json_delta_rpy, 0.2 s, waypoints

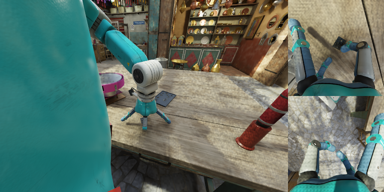R 375 -272 278, 0 -1 -100, 100 -9 0, 8, tips 0 -11 111, 96 0 109, 0 11 111, -96 0 108. L 267 321 12, 1 5 -100, 55 83 5, 33, tips 0 23 111, 94 0 111, 0 -23 111, -96 0 108. Base. Head 60 32. Camera 121 78 315, 42 74 -52, 87 -50 0

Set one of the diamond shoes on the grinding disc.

{"right": {"position": {"x": 0.0, "y": 0.1, "z": 0.9}, "thumb": {"thumb_x": 0.0, "thumb_y": -0.1, "thumb_z": 0.0}, "index": {"index_x": 0.5, "index_y": 0.0, "index_z": 0.4}, "middle": {"middle_x": 0.0, "middle_y": 0.5, "middle_z": 0.0}, "ring": {"ring_x": -0.1, "ring_y": 0.0, "ring_z": -0.1}}, "left": {"position": {"x": 4.4, "y": 20.4, "z": -3.7}, "rotation": {"roll": -2.5, "pitch": 0.0, "yaw": 12.5}, "thumb": {"thumb_x": 0.0, "thumb_y": 0.2, "thumb_z": -0.2}, "index": {"index_x": 3.7, "index_y": 0.0, "index_z": -3.5}, "middle": {"middle_x": 0.0, "middle_y": -0.3, "middle_z": 0.1}, "ring": {"ring_x": -0.3, "ring_y": 0.0, "ring_z": -0.2}}, "base": {"forward": 0.1, "left": 0.0, "turn_left": 0.0}}
